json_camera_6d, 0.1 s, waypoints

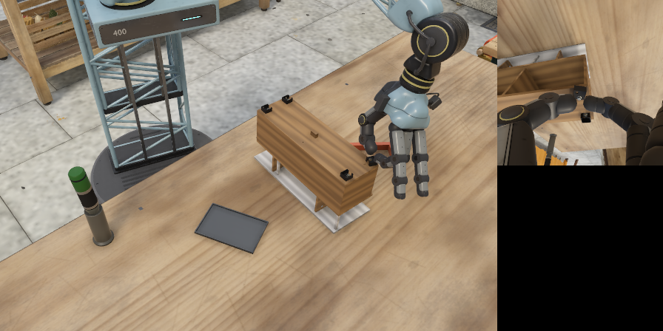R 269 -20 1003, -27 76 60, 37 65 -66, 8, tips 0 -17 158, 30 125 157, 0 15 160, -30 124 157. Base. Camera 1638, 0 -71 -71
{"arm": {"position": [0.269, -0.020, 1.003], "rotation": [0.887, -0.046, 0.459, 0.375, 0.652, -0.659], "gripper": 0.008, "thumb": [0.000, -0.017, 0.158], "index": [0.030, 0.125, 0.157], "middle": [0.000, 0.015, 0.160], "ring": [-0.030, 0.124, 0.157]}, "base": [0.000, 0.000, 0.000]}

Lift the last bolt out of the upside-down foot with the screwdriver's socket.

{"arm": {"position": [0.268, -0.024, 0.999], "rotation": [0.887, -0.046, 0.459, 0.375, 0.652, -0.659], "gripper": 0.009, "thumb": [0.000, -0.017, 0.157], "index": [0.030, 0.124, 0.157], "middle": [0.000, 0.015, 0.160], "ring": [-0.030, 0.125, 0.157]}, "base": [0.000, 0.000, 0.000]}
